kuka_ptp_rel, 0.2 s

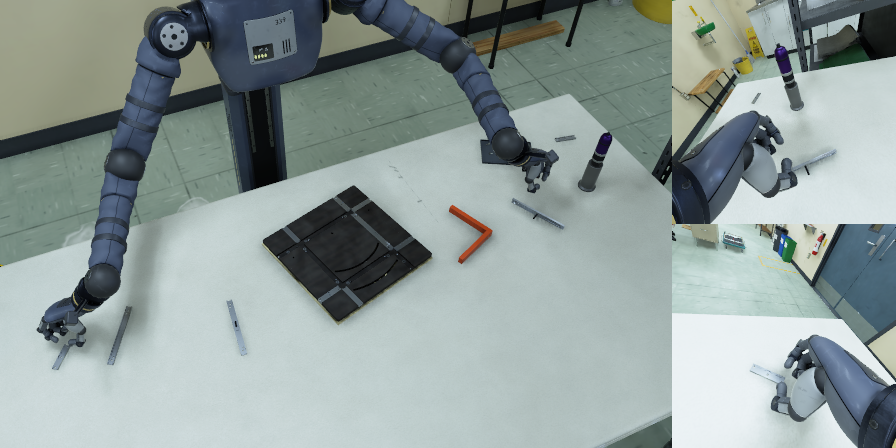R joints 22 35 4 57 -12 -83 115, 471 -670 23, 23 -21 -95, -59 -81 3, 13, tips 17 27 106, 17 67 108, 7 44 74, -10 40 66, -21 39 60. L joints 44 48 -46 70 22 -97 133, 564 548 106, 28 14 -95, 44 -90 -1, 13, tips 17 -27 107, 17 -66 108, 6 -43 74, -9 -40 66, -21 -39 60. Torso joints 736. Base. Camera 1427 -424 1369, -58 27 -77, 41 91 0

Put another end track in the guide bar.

R: PTP_REL {A1 4.51, A2 -0.27, A3 -2.09, A4 -8.32, A5 -2.02, A6 4.03, A7 0.69}
L: PTP_REL {A1 -0.05, A2 0.07, A3 0.03, A4 0.11, A5 0.03, A6 -0.02, A7 0.03}
L: GRIP(12.9)
